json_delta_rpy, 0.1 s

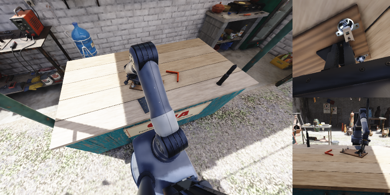R 632 26 803, 23 -19 -96, 63 77 0, 13. Base. Camera 10 132 1469, 54 -18 -82, -31 -95 0

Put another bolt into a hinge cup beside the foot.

{"arm": {"position": {"x": 0.6, "y": 0.7, "z": 7.1}}}
